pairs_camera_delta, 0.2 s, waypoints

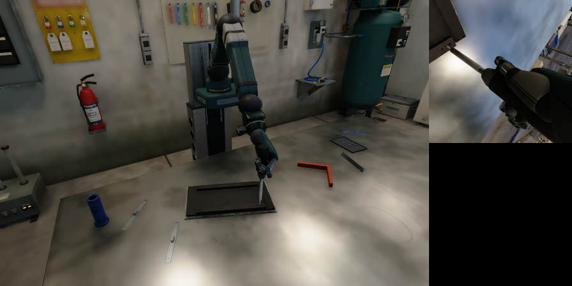R 123 98 693, -45 80 -38, 88 46 -9, 0, tips 66 96 77, 21 38 78, 5 34 72. Base. Camera 600, -5 -88 -47

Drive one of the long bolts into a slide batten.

position x=+2 y=+3 z=+0 rotation rx=+0.0 ry=-0.1 rz=-0.3 thumb thumb_x=-2 thumb_y=+0 thumb_z=+2 index index_x=+1 index_y=+1 index_z=-6 middle middle_x=+0 middle_y=+3 middle_z=-10 | base forward=+0 left=+0 turn_left=+0.0
